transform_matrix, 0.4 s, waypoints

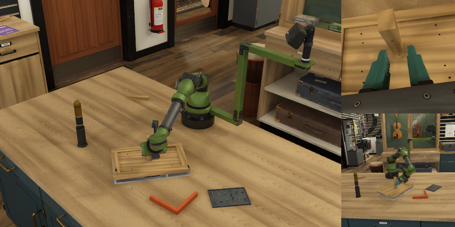R 434 125 86, -36 -61 -70, -87 50 0, 30. Camera 1329 1145 1051, -61 -61 -50, -71 70 0
matrix: -0.353 -0.866 -0.355 0.434 -0.610 0.501 -0.614 0.125 0.709 0.001 -0.705 0.086; gripper: 0.030

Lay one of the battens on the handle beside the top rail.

matrix: -0.353 -0.866 -0.356 0.429 -0.611 0.501 -0.613 0.115 0.709 0.001 -0.705 0.076
